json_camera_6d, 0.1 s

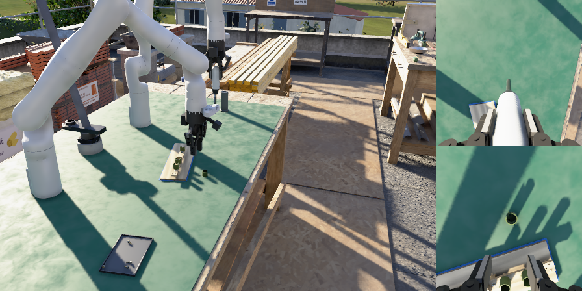R -79 5 1399, -1 91 42, -40 38 -83, 41. L -11 -306 1639, 0 91 42, 97 10 -20, 32. Camera 702, 1 -91 -42
{"right": {"position": [-0.079, 0.005, 1.399], "rotation": [0.916, 0.175, -0.361, -0.401, 0.378, -0.834], "gripper": 0.041}, "left": {"position": [-0.011, -0.306, 1.639], "rotation": [0.222, -0.412, 0.884, 0.975, 0.098, -0.200], "gripper": 0.032}}

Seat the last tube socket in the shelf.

{"right": {"position": [-0.068, 0.015, 1.397], "rotation": [0.979, 0.092, -0.180, -0.202, 0.406, -0.891], "gripper": 0.045}, "left": {"position": [-0.011, -0.307, 1.639], "rotation": [0.222, -0.412, 0.884, 0.975, 0.098, -0.199], "gripper": 0.000}}
